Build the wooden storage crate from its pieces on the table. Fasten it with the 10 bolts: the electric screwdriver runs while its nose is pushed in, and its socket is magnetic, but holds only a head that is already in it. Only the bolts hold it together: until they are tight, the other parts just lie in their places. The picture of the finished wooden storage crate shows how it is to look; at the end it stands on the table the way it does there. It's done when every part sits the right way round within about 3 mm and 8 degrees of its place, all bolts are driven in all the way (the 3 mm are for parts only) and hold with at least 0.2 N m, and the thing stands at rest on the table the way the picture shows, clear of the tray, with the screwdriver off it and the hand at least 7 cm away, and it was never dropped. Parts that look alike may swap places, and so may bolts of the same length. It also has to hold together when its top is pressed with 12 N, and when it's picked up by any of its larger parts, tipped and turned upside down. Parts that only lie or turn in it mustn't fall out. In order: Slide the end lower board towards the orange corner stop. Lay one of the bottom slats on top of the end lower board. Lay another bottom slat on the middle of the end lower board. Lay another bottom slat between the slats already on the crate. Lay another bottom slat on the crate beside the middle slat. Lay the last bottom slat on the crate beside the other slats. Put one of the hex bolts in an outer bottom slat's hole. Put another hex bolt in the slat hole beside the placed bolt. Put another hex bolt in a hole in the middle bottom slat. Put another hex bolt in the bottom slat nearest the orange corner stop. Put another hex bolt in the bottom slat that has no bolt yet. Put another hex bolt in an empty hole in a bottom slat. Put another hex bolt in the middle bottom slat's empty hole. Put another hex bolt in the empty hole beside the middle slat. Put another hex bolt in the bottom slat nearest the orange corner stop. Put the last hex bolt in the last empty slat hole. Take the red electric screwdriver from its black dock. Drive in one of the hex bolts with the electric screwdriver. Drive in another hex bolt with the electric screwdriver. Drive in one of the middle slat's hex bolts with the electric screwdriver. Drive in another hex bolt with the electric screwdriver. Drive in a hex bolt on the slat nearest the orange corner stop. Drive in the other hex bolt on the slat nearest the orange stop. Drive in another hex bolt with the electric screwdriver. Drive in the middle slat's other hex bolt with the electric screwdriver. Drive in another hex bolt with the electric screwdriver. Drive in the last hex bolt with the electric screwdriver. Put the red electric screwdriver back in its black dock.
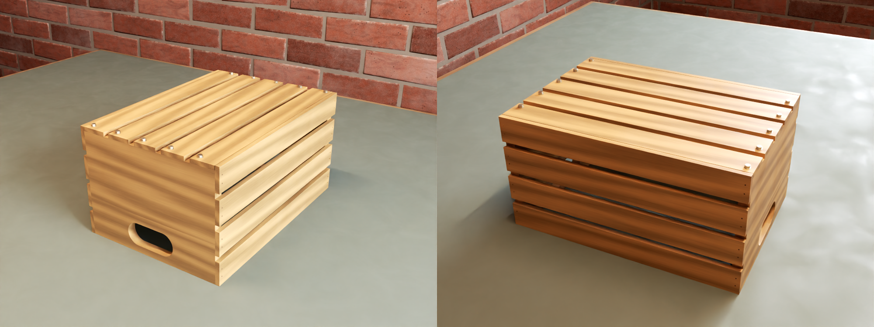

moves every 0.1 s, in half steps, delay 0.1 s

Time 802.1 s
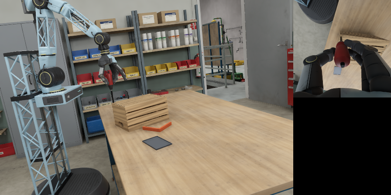C512 R435542637502600503581496558026t500473675i530514677m500522678r470595676e347399657

hold
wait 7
R497506500
R497500500
R497492500
R498488499
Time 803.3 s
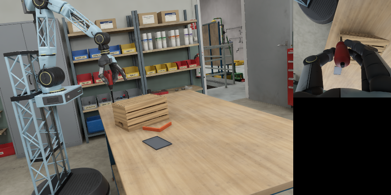C512 R435541637502600503581496558026t500473675i530514677m500522678r470595676e346399657

R500490500
R500490500
hold
hold
R500498500
hold
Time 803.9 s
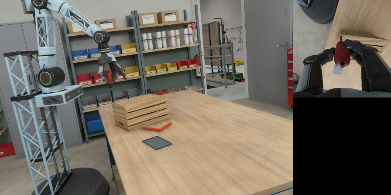C512 R435539637502600503581497558026t500472675i530514677m500522678r470595676e345399657

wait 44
R500488500
R500468500
R506458515
R515460541
R527474567
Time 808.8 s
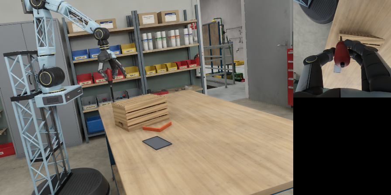C512 R437533641503600503581496558026t500472675i530514677m500522678r470595676e341398659

R537486586
R540496596
R538500597
R538502597
R536504598
